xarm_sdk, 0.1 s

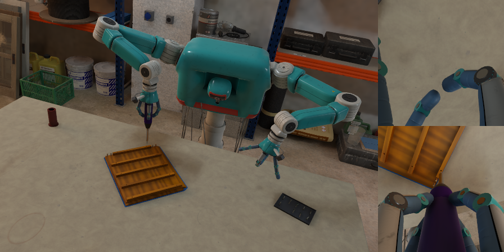R 329 -279 196, 0 1 -100, -94 -34 0, 29, tips 0 -21 123, 21 0 123, 0 21 122, -21 0 122. L 430 228 133, 14 -26 -96, 90 -38 23, 9, tips 0 11 111, 90 0 114, 0 -11 111, -96 0 109. Base. Camera 1486 69 915, -84 -12 -53, -21 97 12
right.set_servo_cartesian([328.5, -279.2, 195.7, 179.9, 0.4, -70.0])
right.set_gripper_position(194)
right.move_thumb(0.0, -20.7, 122.6)
right.move_index(21.2, 0.0, 122.6)
right.move_middle(0.0, 21.5, 122.1)
right.move_ring(-21.0, 0.0, 122.4)
left.set_servo_cartesian([430.2, 227.6, 132.9, 166.3, 10.5, 64.6])
left.set_gripper_position(60)
left.move_thumb(0.0, 11.3, 111.4)
left.move_index(90.4, 0.0, 113.5)
left.move_middle(0.0, -11.0, 111.2)
left.move_ring(-96.1, 0.0, 108.6)
base.move(0.0, 0.0, 0.0)

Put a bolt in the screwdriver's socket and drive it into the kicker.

right.set_servo_cartesian([328.7, -278.7, 197.2, 179.9, 0.4, -70.0])
right.set_gripper_position(95)
right.move_thumb(0.0, 3.8, 107.9)
right.move_index(-13.7, -6.0, 98.6)
right.move_middle(2.0, -8.6, 103.1)
right.move_ring(11.0, -6.0, 101.4)
left.set_servo_cartesian([451.7, 267.8, 127.2, 172.5, 10.6, 86.4])
left.set_gripper_position(58)
left.move_thumb(0.0, 11.4, 111.5)
left.move_index(93.7, 0.0, 110.5)
left.move_middle(0.0, -11.3, 111.7)
left.move_ring(-96.7, 0.0, 108.7)
base.move(0.3, 0.0, 0.0)
